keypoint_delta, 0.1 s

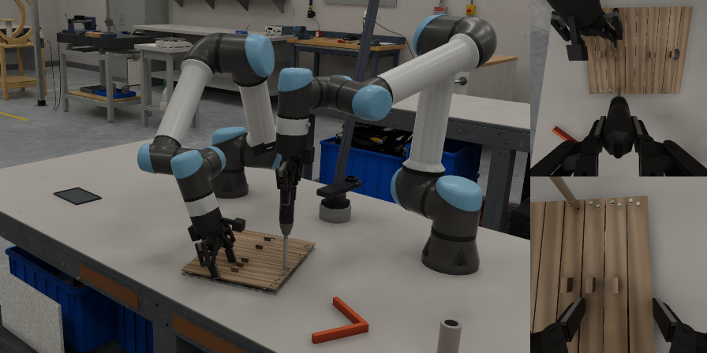R -84 668 1417, 34 94 -7, -38 6 -92, 85. L 71 473 1421, -1 100 -1, 38 1 92, 35. Camera 698, 1 29 96, 100 -3 0

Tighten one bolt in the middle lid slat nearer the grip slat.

R501503501499500499499499499 L500502500496500491504500509
